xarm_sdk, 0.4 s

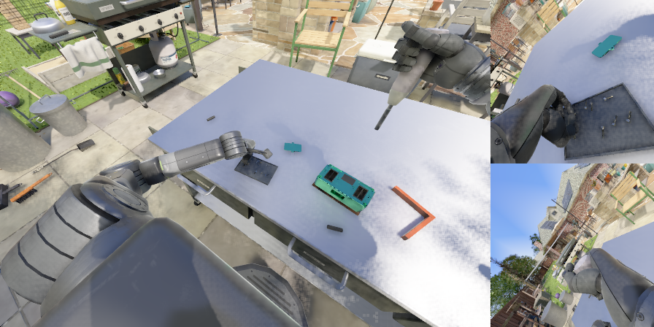R 571 51 445, -38 92 9, 92 38 2, 0, tips 36 64 103, 20 35 74, 6 36 75, -9 29 71, -21 28 69. L 457 319 6, 0 1 -100, -95 -31 -1, 0, tips 17 -41 106, 19 -54 108, 7 -44 68, -10 -41 61, -21 -40 55. Base. Head 36 50. Camera 86 46 589, 48 38 -79, 58 -81 -4
right.set_servo_cartesian([571.5, 50.6, 445.1, 14.1, -84.7, -81.5])
right.set_gripper_position(0)
right.move_thumb(35.9, 63.7, 103.0)
right.move_index(19.7, 35.3, 73.7)
right.move_middle(5.8, 35.8, 75.0)
right.move_ring(-8.9, 29.3, 70.7)
right.move_little(-21.3, 27.6, 69.5)
left.set_servo_cartesian([456.9, 318.7, 6.2, -179.7, 0.5, -71.8])
left.set_gripper_position(0)
left.move_thumb(17.3, -40.6, 106.3)
left.move_index(18.8, -53.5, 108.0)
left.move_middle(6.5, -43.8, 67.8)
left.move_ring(-9.6, -40.7, 60.6)
left.move_little(-21.3, -40.1, 54.9)
base.move(0.0, 0.0, 0.0)
head.move(35.6, 49.7)

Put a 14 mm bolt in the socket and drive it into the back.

right.set_servo_cartesian([571.2, 50.7, 445.6, 15.1, -85.1, -82.5])
right.move_thumb(34.0, 73.9, 96.6)
right.move_index(18.7, 44.1, 51.7)
right.move_middle(4.7, 40.8, 51.0)
right.move_ring(-9.9, 39.4, 45.9)
right.move_little(-22.3, 40.2, 43.9)
left.set_servo_cartesian([456.3, 317.9, 12.2, -179.7, 0.5, -71.9])
left.move_thumb(17.4, -42.2, 105.7)
left.move_index(18.8, -51.7, 106.6)
left.move_middle(6.6, -43.8, 68.2)
left.move_ring(-9.7, -40.6, 60.5)
left.move_little(-21.1, -40.2, 54.9)
base.move(0.1, -0.1, 0.0)
